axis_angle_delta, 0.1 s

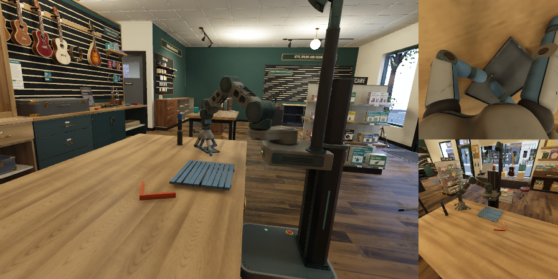R 523 -226 -8, 0 0 -100, -90 -43 0, 14, tips 0 -17 127, 125 0 137, 0 16 127, -126 0 136. Base. Camera 289 1224 398, 14 -97 -21, -99 -15 4

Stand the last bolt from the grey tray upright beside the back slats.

position: -0.1 0.1 -1.3; rotation: 0.62 0.79 -0.04 0.3; gripper: 1.4; thumb: 0.0 0.0 0.0; index: -0.1 0.0 0.1; middle: 0.0 0.0 0.0; ring: 0.1 0.0 0.1
base: 0.0 0.0 0.0
